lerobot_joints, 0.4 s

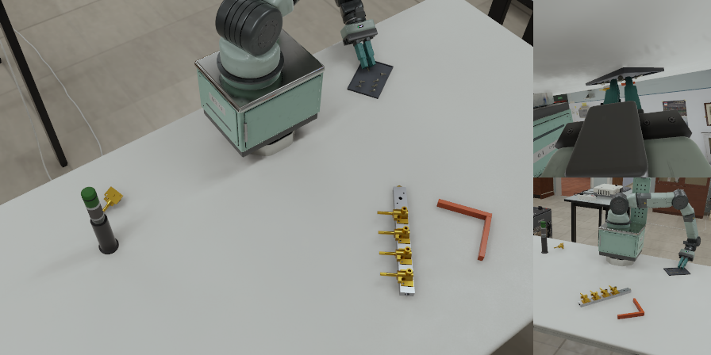R joints -105 76 12 82 -55 78 -12, -20 402 25, 80 -22 -56, 26 96 0, 14. Camera 962 -648 1276, -50 35 -79, 57 82 0
{"j1.pos": -104.6, "j2.pos": 76.3, "j3.pos": 11.6, "j4.pos": 82.3, "j5.pos": -54.5, "j6.pos": 77.7, "j7.pos": -12.4, "grip.pos": 14}

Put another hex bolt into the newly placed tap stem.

{"j1.pos": -104.7, "j2.pos": 76.9, "j3.pos": 11.5, "j4.pos": 81.9, "j5.pos": -54.6, "j6.pos": 77.6, "j7.pos": -12.3, "grip.pos": 14}
